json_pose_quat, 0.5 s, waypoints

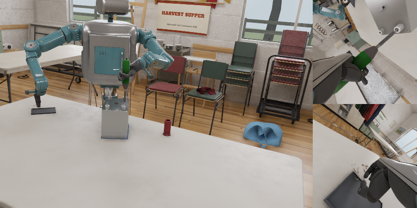R 300 -443 785, -7 -3 -100, -91 -41 7, 3, tips 18 34 106, 18 60 108, 7 44 74. L 723 120 1111, 97 -16 -19, 19 97 16, 0, tips 18 -62 117, 22 -67 124, 5 -38 120. Base. Camera 2086 132 1459, -94 10 -33, 9 99 7
{"right": {"position": [0.300, -0.443, 0.785], "rotation": [0.031, 0.838, -0.544, -0.019], "gripper": 0.003, "thumb": [0.018, 0.034, 0.106], "index": [0.018, 0.060, 0.108], "middle": [0.007, 0.044, 0.074]}, "left": {"position": [0.723, 0.120, 1.111], "rotation": [0.637, 0.127, 0.760, 0.000], "gripper": 0.000, "thumb": [0.018, -0.062, 0.117], "index": [0.022, -0.067, 0.124], "middle": [0.005, -0.038, 0.120]}, "base": [0.000, 0.000, 0.000]}

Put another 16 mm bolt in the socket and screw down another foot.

{"right": {"middle": [0.006, 0.044, 0.075]}, "left": {"position": [0.727, 0.114, 1.098], "rotation": [0.634, 0.128, 0.763, 0.000], "thumb": [0.022, -0.078, 0.107], "index": [0.020, -0.050, 0.118], "middle": [0.005, -0.035, 0.118]}}
